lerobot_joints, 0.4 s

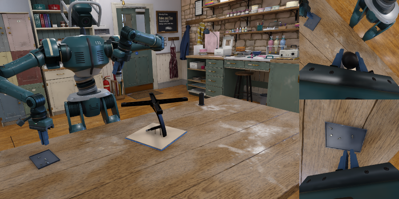R joints 50 66 -77 104 -111 71 93, 391 -341 74, 0 0 -100, -80 -60 0, 8. L joints 94 30 -80 94 -60 97 102, 395 62 369, -37 -24 -90, -55 84 0, 34. Torso joints 460. Base. Camera 1445 -339 515, -84 47 -27, 50 86 -6
{"right_j1.pos": 50.3, "right_j2.pos": 66.4, "right_j3.pos": -77.1, "right_j4.pos": 103.8, "right_j5.pos": -111.1, "right_j6.pos": 71.1, "right_j7.pos": 92.5, "right_grip.pos": 7, "left_j1.pos": 93.7, "left_j2.pos": 30.4, "left_j3.pos": -80.3, "left_j4.pos": 94.2, "left_j5.pos": -60.2, "left_j6.pos": 96.6, "left_j7.pos": 101.9, "left_grip.pos": 31, "t1.pos": 459.5, "forward.pos": 0.0, "left.pos": 0.0, "turn_left.pos": 0.0}

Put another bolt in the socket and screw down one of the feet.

{"right_j1.pos": 46.0, "right_j2.pos": 65.9, "right_j3.pos": -78.4, "right_j4.pos": 97.1, "right_j5.pos": -112.0, "right_j6.pos": 64.1, "right_j7.pos": 93.9, "right_grip.pos": 8, "left_j1.pos": 93.5, "left_j2.pos": 30.4, "left_j3.pos": -80.4, "left_j4.pos": 94.3, "left_j5.pos": -60.4, "left_j6.pos": 96.5, "left_j7.pos": 101.9, "left_grip.pos": 0, "t1.pos": 461.6, "forward.pos": 0.0, "left.pos": 0.2, "turn_left.pos": 0.0}
